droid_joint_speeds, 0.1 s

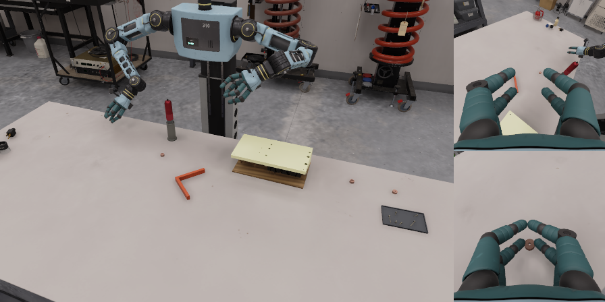R joints 19 73 -68 121 -10 -72 -147, 428 -377 74, 67 -42 -61, -62 -77 -16, 0, tips 18 -11 129, 19 5 127, -19 15 130, -19 -15 130. L joints 21 76 -11 102 125 -62 47, 506 281 356, 40 -77 -50, -83 -54 17, 42, tips 18 29 131, 19 -29 131, -19 -29 131, -19 29 131. Torso joints 736. Base. Camera 1589 686 929, -76 -28 -59, -35 94 0

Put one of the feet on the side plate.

[0.35, -0.16, 0.11, -0.01, 0.92, -0.01, 0.19, 1.00, 0.000, 0.000, 0.000, 0.000, 0.000, 0.000, 0.000, 0.000, 0.000, 0.000, 0.000, 0.000, 0.52, -0.53, -0.63, 0.00, -0.63, 0.05, 0.84, 0.64, 0.000, 0.000, 0.000, 0.000, 0.000, 0.000, 0.000, 0.000, 0.000, 0.000, 0.000, 0.000, 0.004, 0.000, 0.000, 0.00]
